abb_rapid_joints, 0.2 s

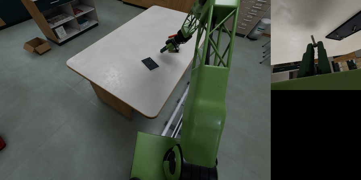R joints 1 51 94 57 50 49, 939 133 62, 6 64 -77, -100 9 0, 10. Torso joints 574. Base. Head 10 55. Camera 11 207 724, 57 10 -82, 17 -98 0
MoveAbsJ [1.2,50.5,94.2,57.2,49.5,49.1], vmax, fine, tool0;
g_MoveTo 10.4;
Set_torso [574.1];
Set_base [0.0,0.0,0.0];
Set_head [10.0,54.9];

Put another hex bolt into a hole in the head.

MoveAbsJ [4.6,52.2,92.3,65.6,55.4,44.7], vmax, fine, tool0;
g_MoveTo 0.0;
Set_base [0.0,-0.1,0.0];
